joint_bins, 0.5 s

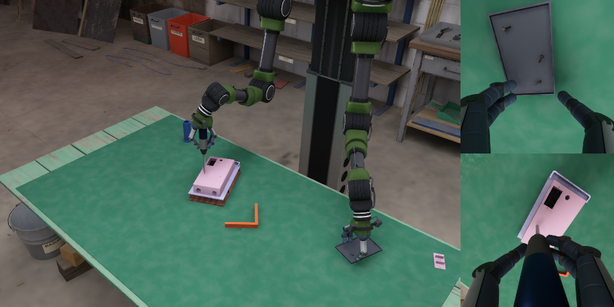R joints -7 7 108 -23 -82 -147, 554 -208 235, 0 0 -100, -87 49 0, 26, tips 0 -21 145, 12 21 146, -12 21 146. L joints 33 9 75 -13 -51 -149, 482 488 44, 0 -13 -99, 54 84 -11, 65, tips 0 41 145, 12 -41 147, -12 -40 146. Torso joints 734. Base. Camera 1633 961 1231, -61 -57 -55, -68 73 -1

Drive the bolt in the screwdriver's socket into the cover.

128 127 125 128 132 130 22 128 128 128 128 128 128 128 128 128 128 128 128 128 128 128 132 128 128 128 128 128 128 128 128 128 128 128 128 128
